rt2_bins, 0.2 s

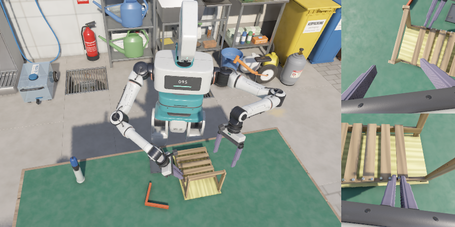R 489 23 75, -5 56 -82, 100 8 0, 11. L 489 235 280, 29 -12 -95, -77 -62 -16, 116. Base. Camera 1306 -53 1395, -71 0 -71, -5 100 4

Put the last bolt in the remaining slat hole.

0 126 124 141 124 116 137 233 128 128 128 128 128 128 24 128 128 128
